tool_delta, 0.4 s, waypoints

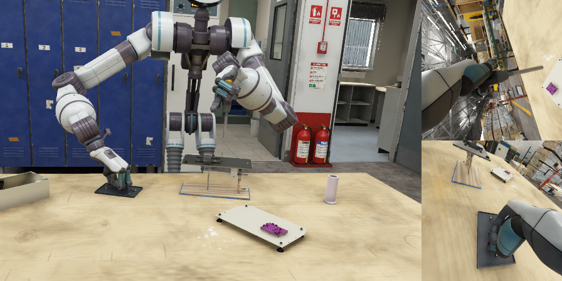R -305 531 1304, 7 99 10, 85 0 -53, 0, tips 25 49 133, 28 65 135, 9 54 83. L 113 159 1211, 63 40 -67, 70 9 71, 0, tips 84 -118 98, 31 -42 85, 8 -44 75. Base. Camera 532, 2 24 97, 100 -6 0

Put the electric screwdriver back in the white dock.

R500499502500500500500t500503499i501497498m500499500 L486629590486499494500t499500501i501499494m500495495
